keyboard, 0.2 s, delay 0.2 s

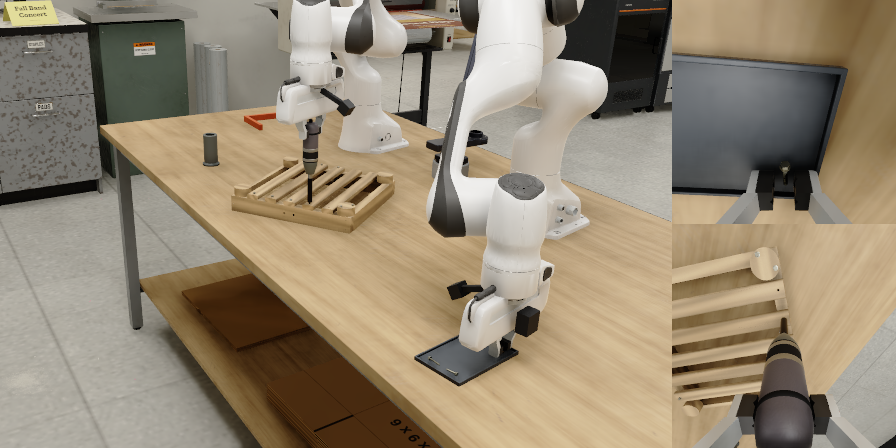R -45 436 1577, 1 100 0, -57 0 -82, 35. L 286 642 1041, 0 100 1, 71 -1 70, 13. Camera 658, 1 38 92, 100 -3 0

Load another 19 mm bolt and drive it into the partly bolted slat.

R> a1 f1 x35
